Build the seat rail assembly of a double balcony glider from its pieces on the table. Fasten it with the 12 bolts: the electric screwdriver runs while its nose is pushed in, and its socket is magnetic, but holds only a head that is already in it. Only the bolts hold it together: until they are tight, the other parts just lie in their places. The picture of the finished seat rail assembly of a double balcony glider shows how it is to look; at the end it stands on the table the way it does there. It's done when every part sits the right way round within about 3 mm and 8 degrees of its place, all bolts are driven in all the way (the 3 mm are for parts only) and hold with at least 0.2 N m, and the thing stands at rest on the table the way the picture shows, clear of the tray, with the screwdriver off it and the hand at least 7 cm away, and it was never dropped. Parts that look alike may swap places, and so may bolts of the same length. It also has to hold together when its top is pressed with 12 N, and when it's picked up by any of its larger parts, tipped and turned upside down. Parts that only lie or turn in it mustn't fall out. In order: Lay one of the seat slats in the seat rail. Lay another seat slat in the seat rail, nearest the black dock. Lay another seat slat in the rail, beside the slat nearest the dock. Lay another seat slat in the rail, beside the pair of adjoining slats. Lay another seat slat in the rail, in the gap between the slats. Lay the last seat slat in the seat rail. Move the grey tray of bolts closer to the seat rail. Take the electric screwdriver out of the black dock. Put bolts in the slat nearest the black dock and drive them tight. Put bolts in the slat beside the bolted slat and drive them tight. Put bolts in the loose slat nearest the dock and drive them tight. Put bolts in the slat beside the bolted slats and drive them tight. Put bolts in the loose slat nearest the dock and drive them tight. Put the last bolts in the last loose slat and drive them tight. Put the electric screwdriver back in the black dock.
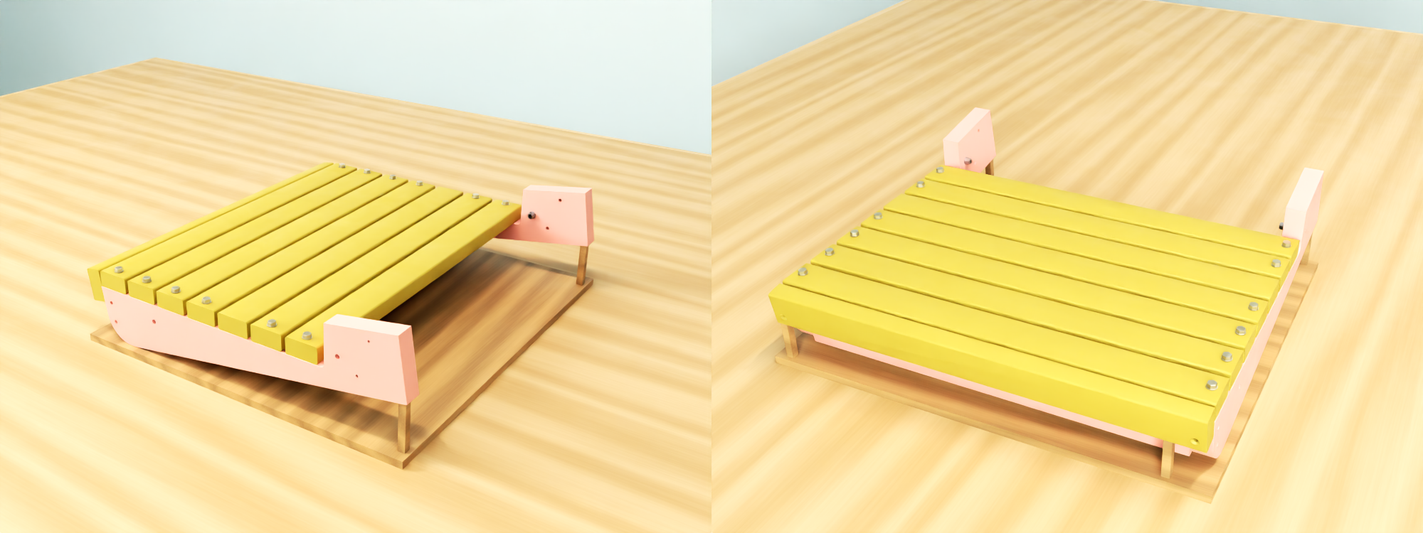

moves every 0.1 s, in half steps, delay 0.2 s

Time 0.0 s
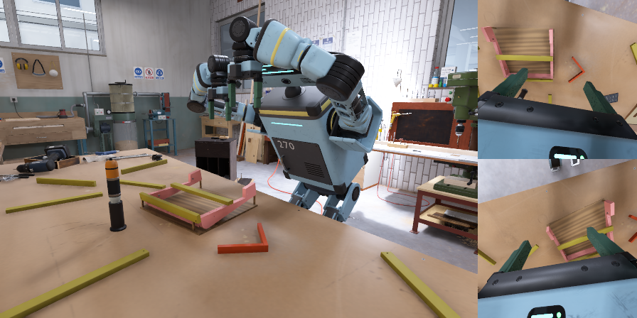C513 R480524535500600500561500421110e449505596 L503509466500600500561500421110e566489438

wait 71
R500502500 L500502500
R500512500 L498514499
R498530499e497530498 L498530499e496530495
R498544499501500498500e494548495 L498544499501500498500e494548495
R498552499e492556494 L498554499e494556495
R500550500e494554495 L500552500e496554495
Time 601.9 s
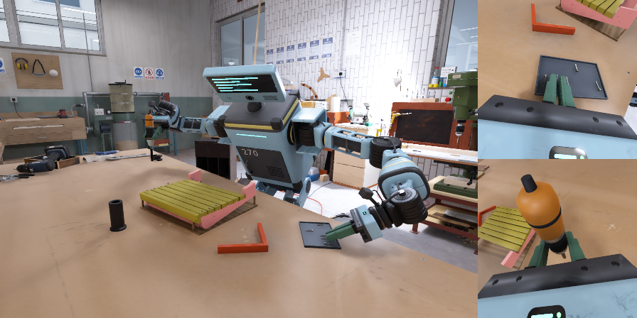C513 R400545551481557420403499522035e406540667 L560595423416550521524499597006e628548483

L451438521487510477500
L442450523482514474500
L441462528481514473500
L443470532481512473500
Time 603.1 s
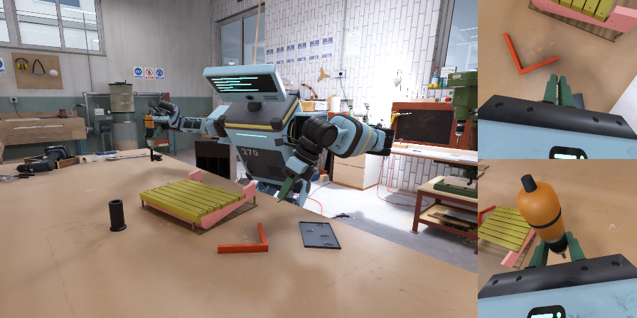C513 R400545551481557420403499523035e406540668 L525573439462592510552512584006e609536473

L440492529481514473500e418470482
Re498506499 L444498530482512471500
L442494529481512473500e415468493
Re498510496 L444504530482514471500
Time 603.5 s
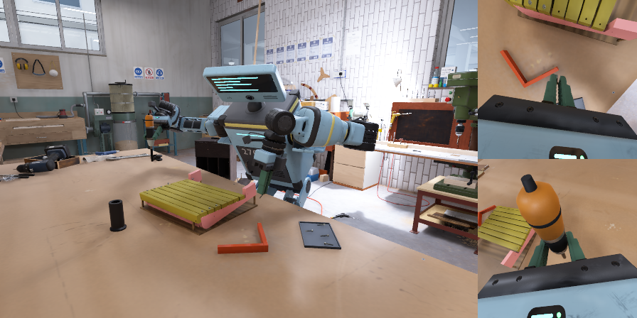C513 R400545551481556420403499523035e406539668 L512571446483599499563511576006e591530468

L441496528481514473500e406468504
Re498510496 L444508527482514471500
L441498525479514474500
L445510526481512473500
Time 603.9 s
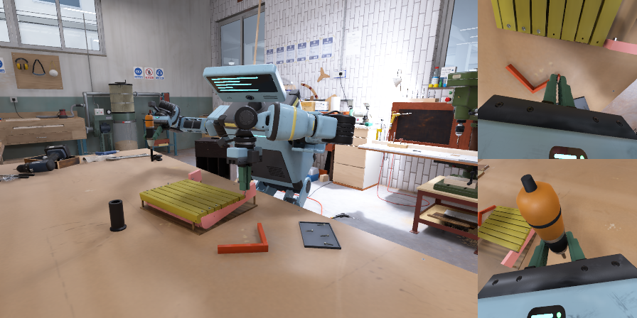C513 R400545551481557420403499523035e406540668 L499571452504599486573507568006e571525469

L447506523483512477500e412482526
L456514522486510479500e424480527
Re502498501 L469518514491506486500e447482523
L481522508495504494500
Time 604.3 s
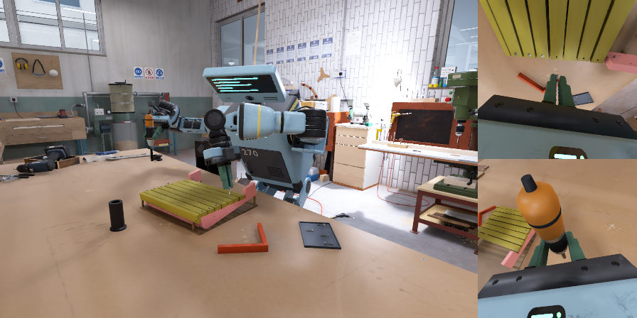C513 R400545551481557420403499522035e406539668 L488573457521594472579500561006e551522474

L495522504498502496500
L500508500
L503510500
L500510500
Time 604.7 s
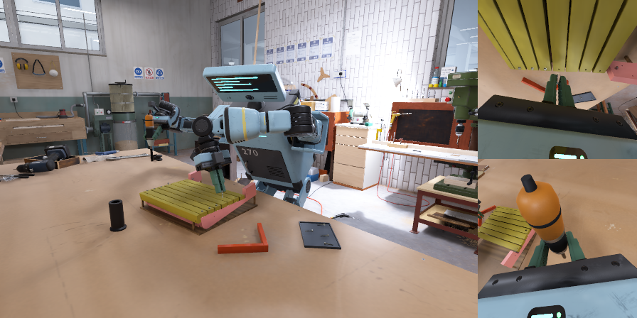C513 R400545551481557420403499522035e406540667 L484577459526591468581498559006e547521476

L500508500
L502506501
L502506501
hold
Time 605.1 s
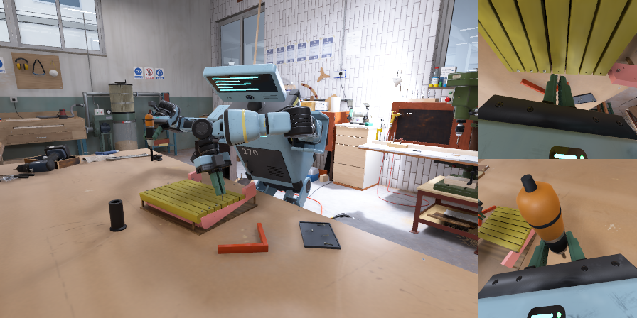C513 R400545551481557420403499522035e406540667 L484578459526591468581498559006e547522475

hold
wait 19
L502502501
L503506500
L503508500
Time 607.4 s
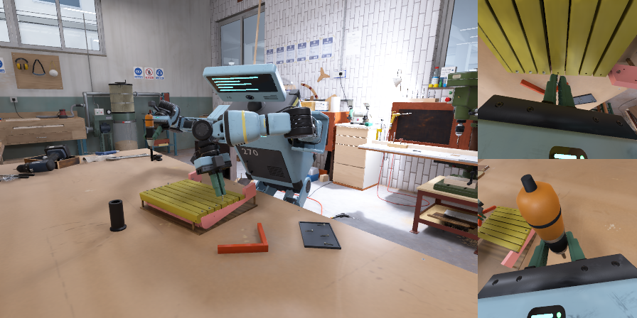C513 R400545551481557420403499522035e406540667 L484579459526591468581498559006e547523475

L503506500
L500504500
L500504500
hold
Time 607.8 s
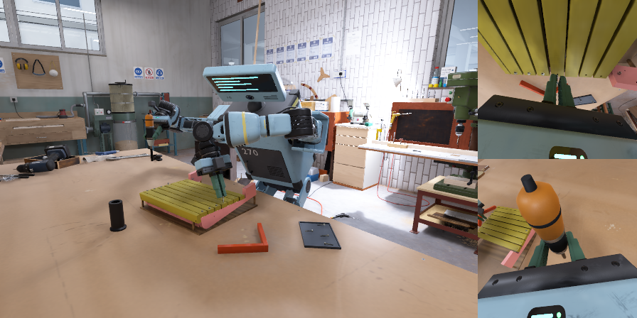C513 R400545551481557420403499522035e406540667 L485581459526591468581498559006e547523475

L500502500
L500504500
hold
L500502500
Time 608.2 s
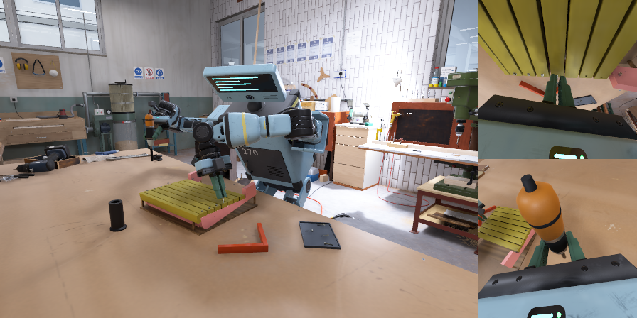C513 R400545551481557420403499522035e406540667 L485581459526591468581498559006e547524475

L500504500
L498506499
L498508499
L500508497
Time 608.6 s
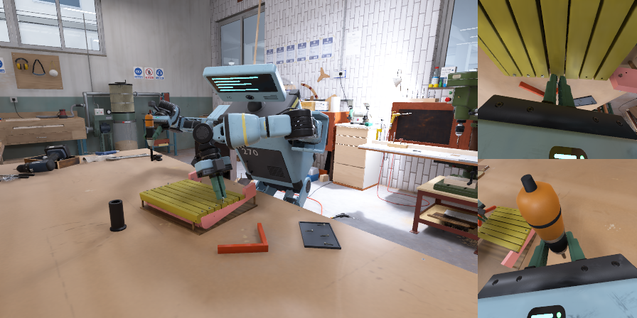C513 R400545551481557420403499522035e406540667 L485582459526591468581498559006e547524475

L500506500
L500504500
hold
hold
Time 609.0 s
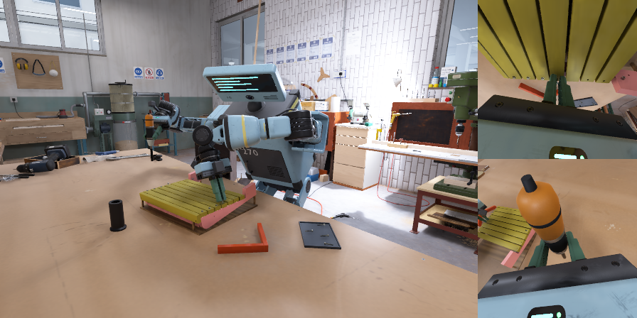C513 R400545551481557420403499522035e406540667 L484584458526591468581498559006e547525475

hold
hold
hold
hold
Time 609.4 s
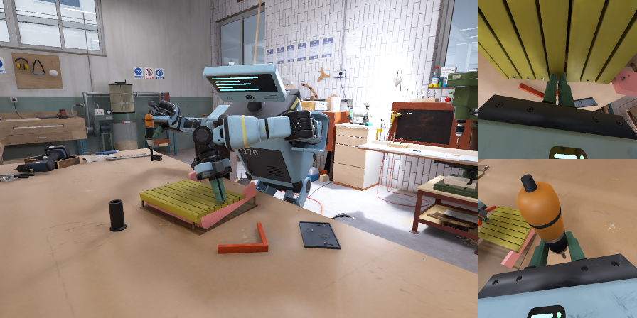C513 R400545551481557420403499522035e406540667 L484584458526591468581498559006e547525475

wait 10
L502500501
L503498502
hold
hold
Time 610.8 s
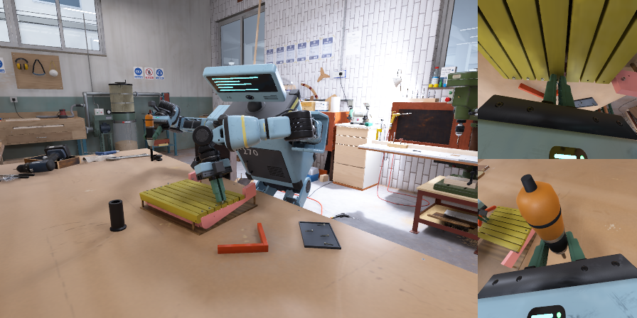C513 R400545551481557420403499522035e406540667 L485584459526591468581498559006e547525475

hold
hold
hold
hold
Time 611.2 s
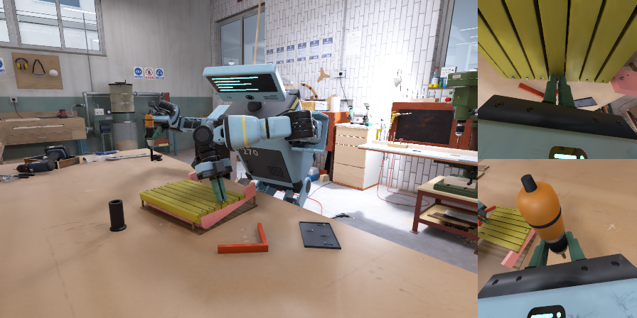C513 R400545551481557420403499522035e406540667 L485584459526591468581498559006e547525475

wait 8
L500498500500500500515
L500498500500500500505
hold
hold
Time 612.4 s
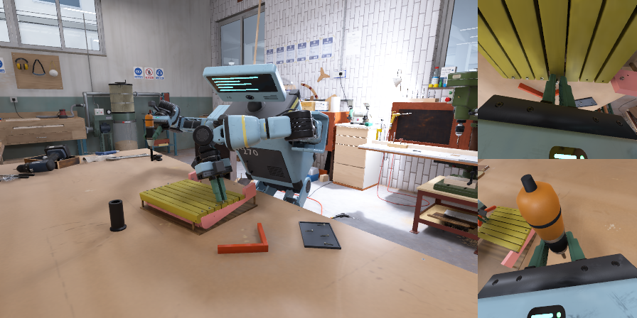C513 R400545551481557420403499522035e406540667 L485583459526591468581498559020e547525475

hold
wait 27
R501498498 L500498500
R510490487500502500500 L500484500
R520484470500506500500 L504468498500500503505
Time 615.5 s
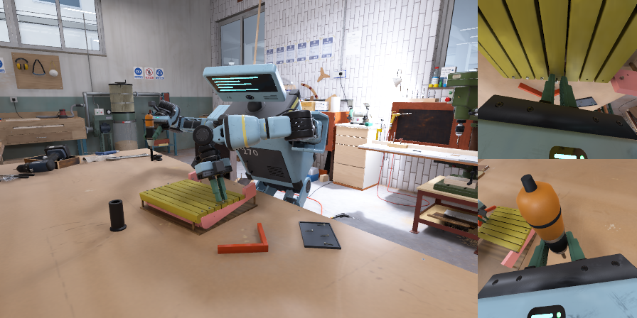C513 R400545551481557420403499522035e406541667 L485583459526591468581498559011e547525475

R536486447500510500500e462536408 L518464493506496509500
R550492425500512500500 L533466490511490519500
R554494413499514502500 L545474487515486524497
R554496410497516500500 L549480485517484528500
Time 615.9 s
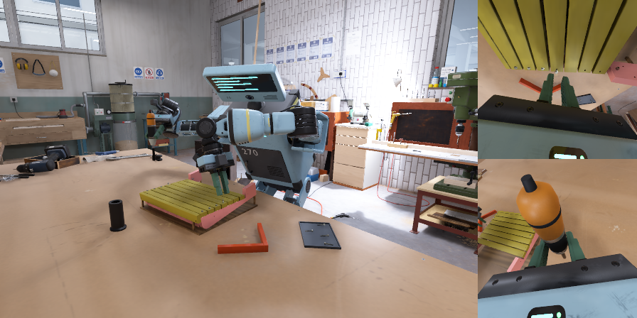C513 R407543540476557421404500529035e399548648 L488576458520594472579501561016e554522473

R553496412497516500500 L552486485517484531500
R554500410500516500500e506500358 L555490484517484531500
R555506411500516500500 L555494484517484531500e600514494
R554510413499516502500 L554498486518484529500
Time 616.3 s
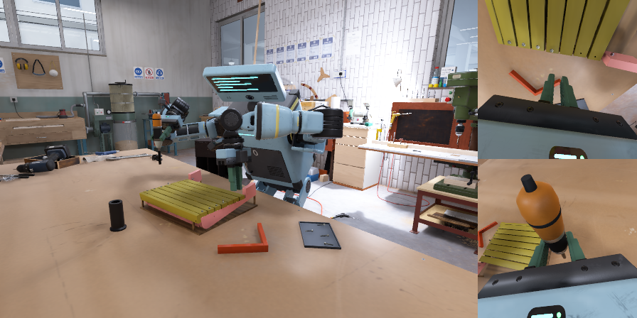C513 R418543521467557425408500540035e397551616 L499573454501599485570510571013e576524468

R548518421497514500500 L551498486518484529500
R540526435498510499500 L549498485517484531500
R526532459500506500500 L551498483517484531500
R512530481500504500500 L552500482517484531500
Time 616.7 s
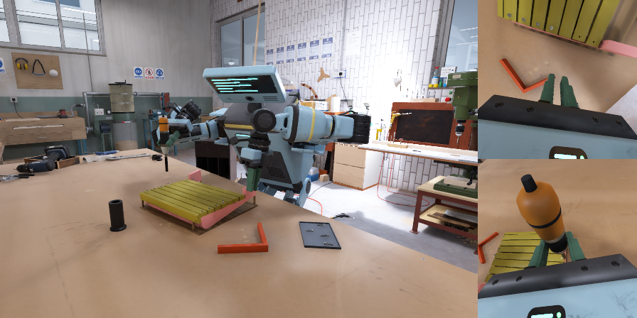C513 R429547503459556428413500550035e404552592 L511572451479598497557515580013e597529470

R504520495 L552504482518486529500
R502512501 L552506482518486529500
R502508501 L553508480517484531500
R502506501 L556508480517484531500
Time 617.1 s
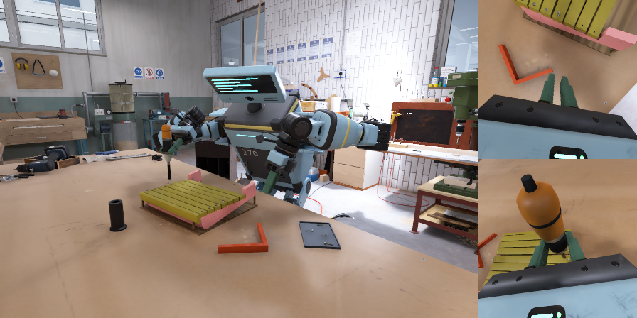C513 R430552501458556429414500551035e406555590 L522573447458590506544515588013e615535475

R502504501 L555510481517484531500
R500504503 L553514483517484531500
R499502502 L555518484517484531500
R499502502 L555520481517484531500
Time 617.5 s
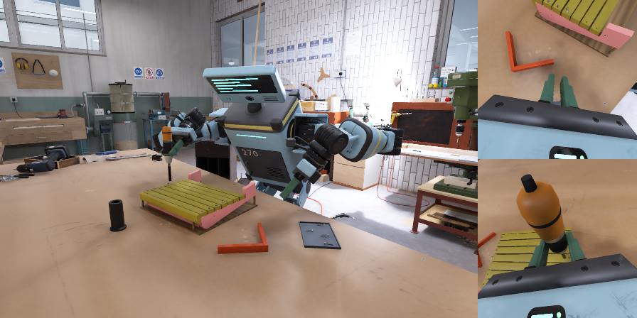C513 R431554501458556429414500551035e406556591 L534576443437577510530512595013e630540484

L551530479518484529500
L546540480517486528500
L543552480515486527500
L539560482511488521500
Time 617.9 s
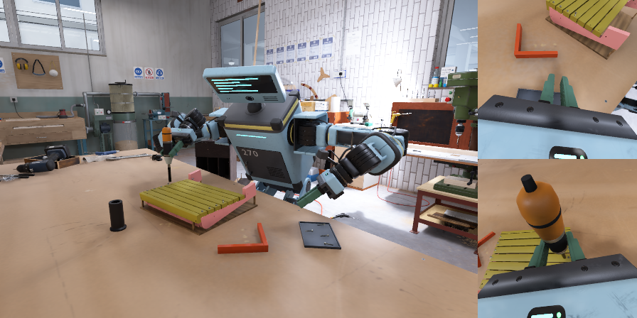C513 R430554501458556429414500551035e406556591 L545582439421560510517505598013e638542491

L526554489507492513500
L512542497
L503524500500500503500
hold
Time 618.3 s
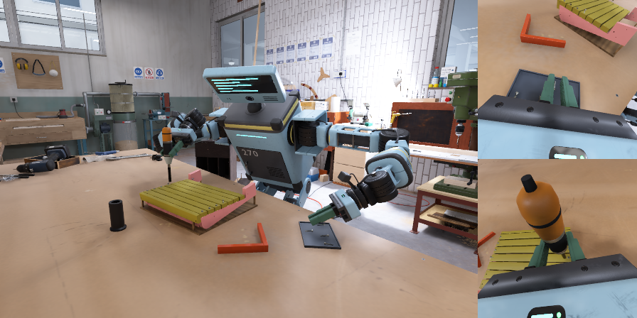C513 R430554501458556429414500551035e406556591 L551593436414550508510500600013e640543493

hold
hold
hold
hold
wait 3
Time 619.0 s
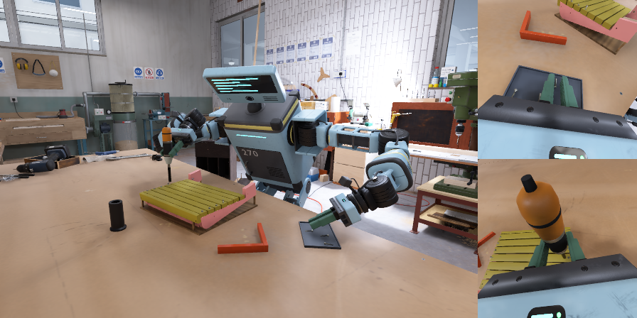C513 R430554501458556429414500551035e406556591 L551594436414550509510501599013e639543492

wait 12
R496502505
R493504510
R493502510
R494500508
R496500505
R498500503
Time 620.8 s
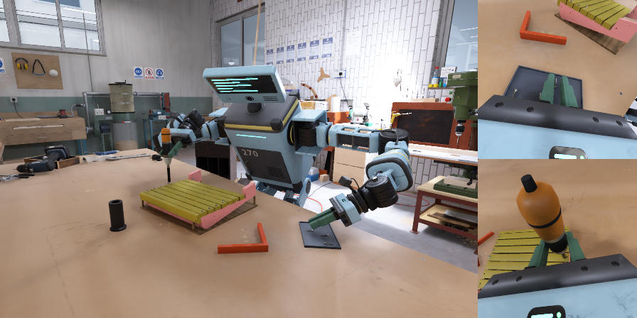C513 R429555503458556429414500551035e405557593 L551594436414550509510501599013e639543492

R500502503e499496504
R502504501
L502500501
hold
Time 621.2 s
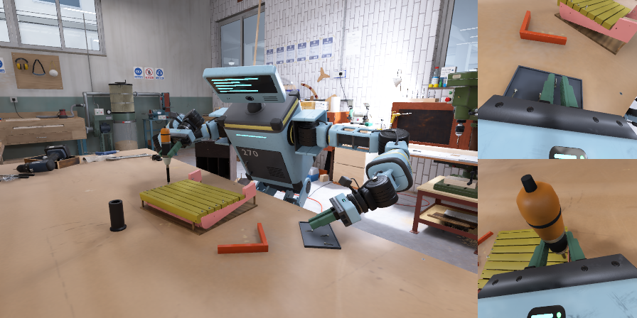C513 R429555503458556429414500551035e404557594 L551594436414550509510501599013e639543492

hold
hold
hold
hold
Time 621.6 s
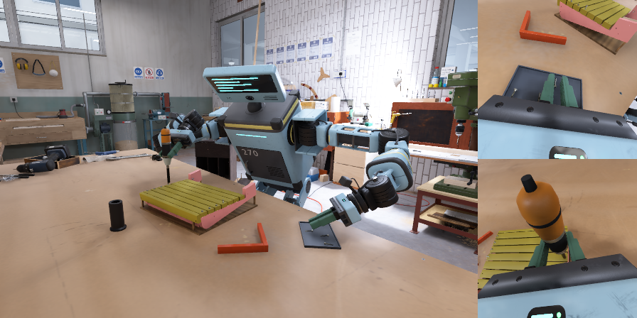C513 R429556503458556429414500551035e404557594 L551594436414550509510500599013e639543492

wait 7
R500498500
R500496500
R500494500
hold
R498494499
R498498499
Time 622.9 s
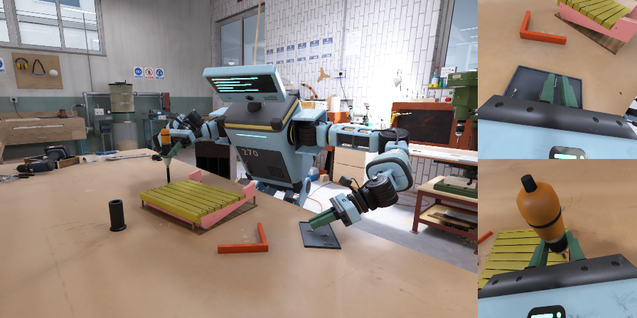C513 R429555503458556429414500551035e404556594 L551594436414550509510501599013e639543493

R498500499
R497504500
hold
hold
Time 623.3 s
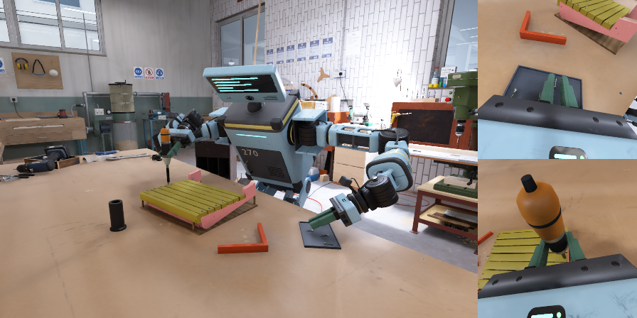C513 R428555503458556429414500551035e404557594 L551594436414550509510501599013e639543493

R502498501
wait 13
R500502500
R500506500
R500508500
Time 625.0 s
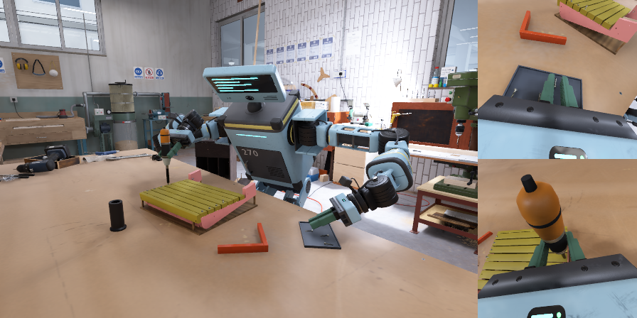C513 R428556503458556429414500551035e404557594 L551594436414550509510501599013e639543493

R502506501
R502506501500500500500
hold
hold
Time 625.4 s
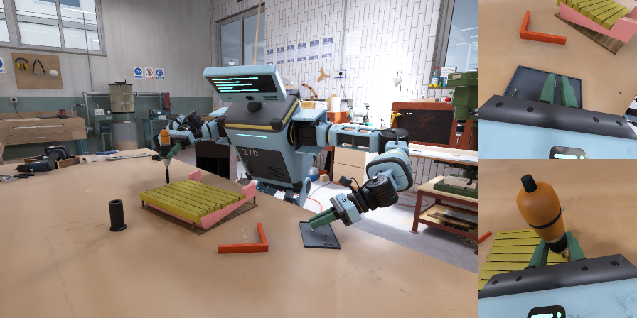C513 R428556503457555428414500551035e404557595 L551594436414550509510501599013e639543493

hold
R500502500
R500500500
R500500500
hold
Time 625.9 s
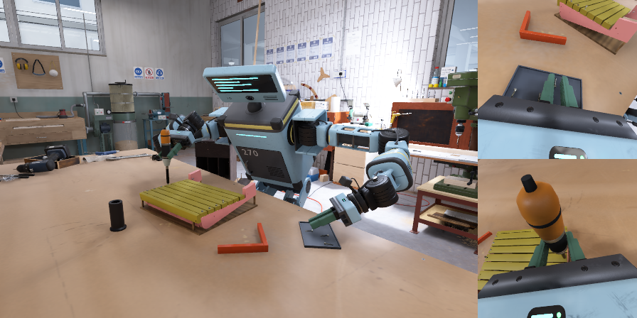C513 R428556503457555428414500551035e404557595 L551594436414550509510501599013e639543493

R502500501
hold
hold
hold
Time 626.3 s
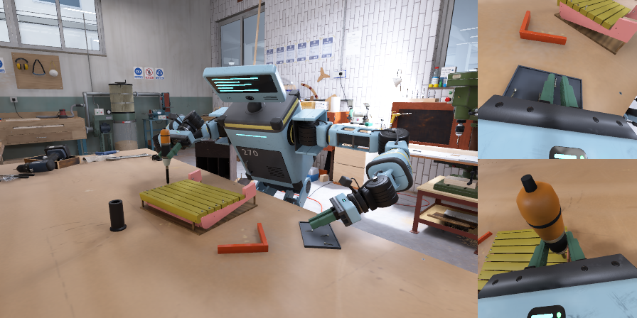C513 R428556503458556428414500551035e404557595 L551594436414550509510501599013e639543493

hold
hold
hold
hold
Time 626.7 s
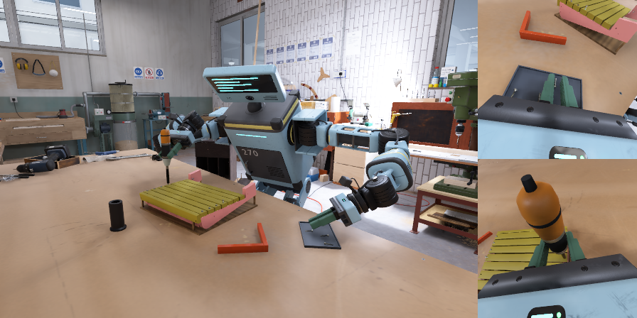C513 R428556503458556428414500551035e404557595 L551594436414550509510501599013e639543493

hold
hold
hold
hold
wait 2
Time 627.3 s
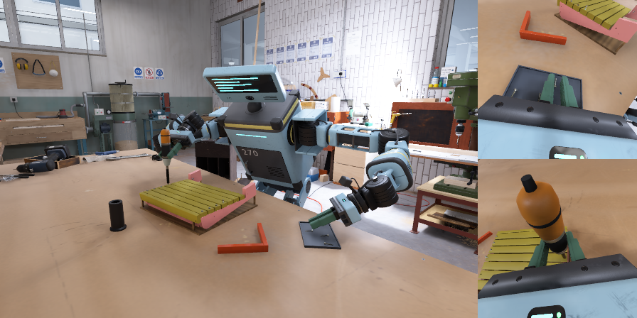C513 R428556503458556428414500551035e404557595 L551594436414550509510501599013e639543493

R496500499
R494500498
R497500498
R501500498
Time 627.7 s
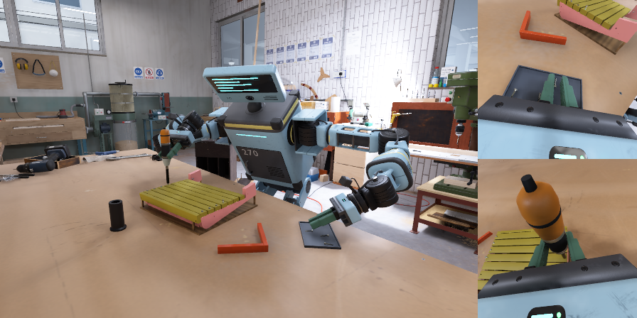C513 R428556503458556429414501551035e404557595 L551594436414550509510501599013e639543493

R504500498
hold
R503500502
hold
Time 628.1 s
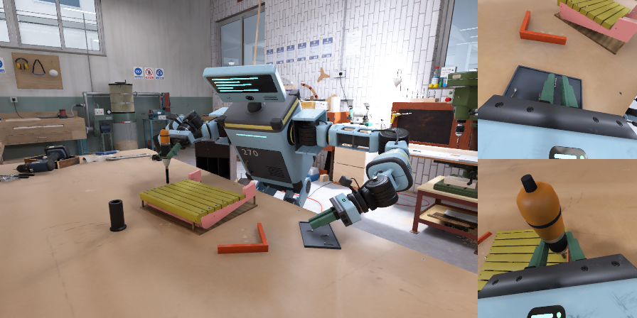C513 R428556503457556429414500551035e404557594 L551594436414550509510501599013e639543493

R502500504
R499500504
hold
R496500502
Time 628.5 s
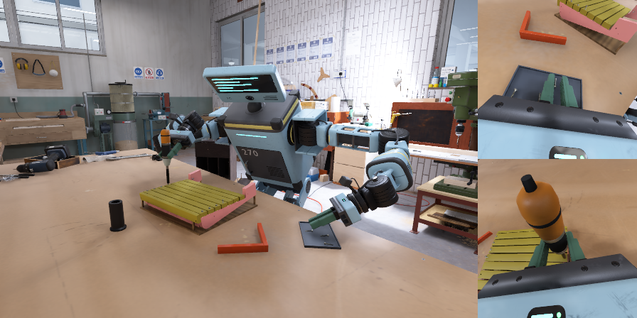C513 R428556503458555428414500551035e404557595 L551594436414550509510501599013e639543493

hold
R496500499
hold
R500500497
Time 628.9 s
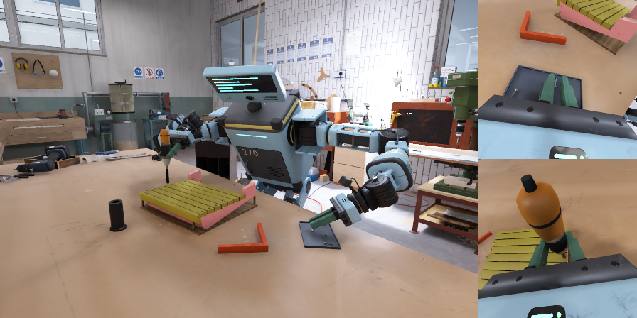C513 R428556503458556428414501551035e404557595 L551594436414550509510501599013e639543493

hold
R502500497
R504500498
hold
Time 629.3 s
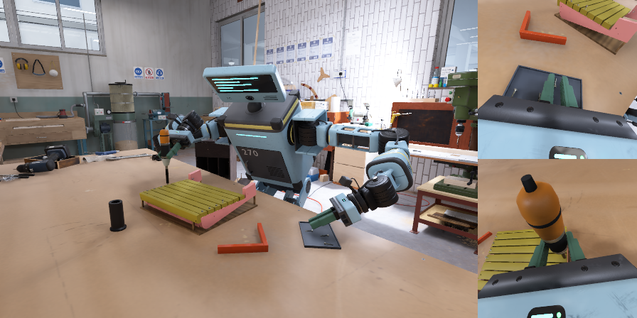C513 R428556503458556429414500551035e404557595 L551594436414550509510501599013e639543493

R503500502
R502500504
R499500504
hold
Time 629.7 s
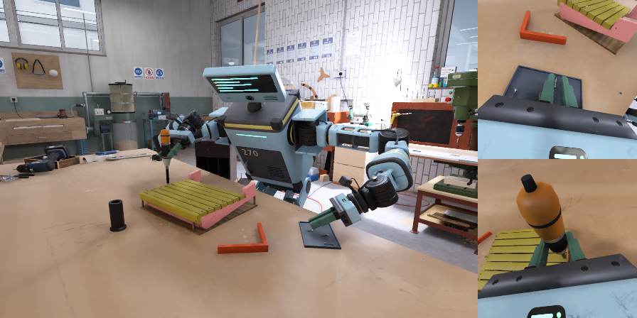C513 R428556503457555428414500551035e404557595 L551594436414550509510501599013e639543493

R497500500
hold
R498500499
R500500497
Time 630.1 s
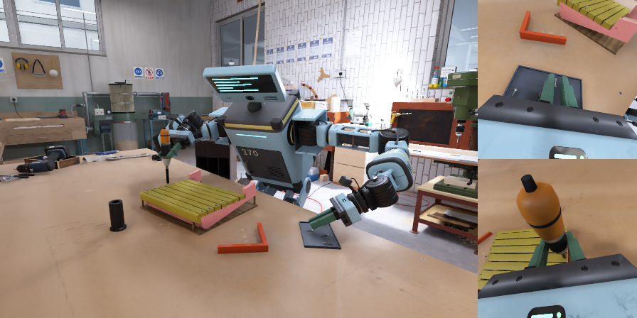C513 R428556503458556428414501551035e404557595 L551594436414550509510501599013e639543493

hold
R503500500
hold
R503500502
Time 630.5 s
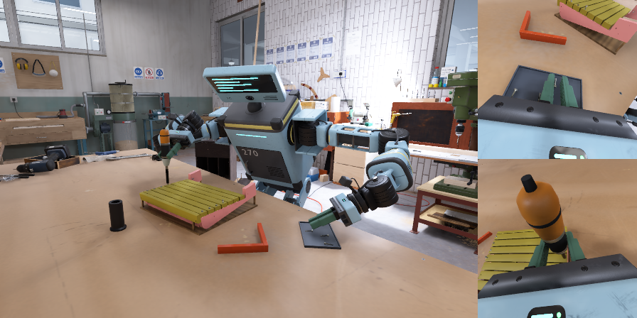C513 R428556503458556429414500551035e404557595 L551594436414550509510501599013e639543493

R500500503
hold
R499500502
R497500500
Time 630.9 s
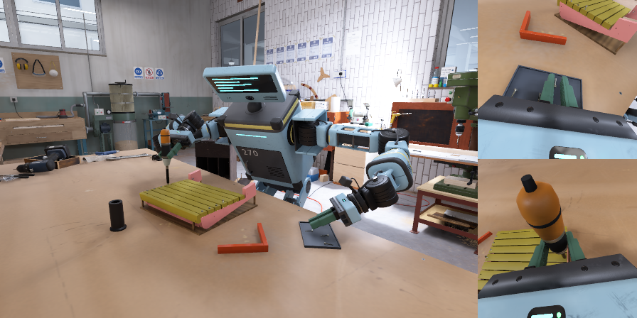C513 R428556503458556428414500551035e404557595 L551594436414550509510501599013e639543493

hold
R498500499
R500500500
hold
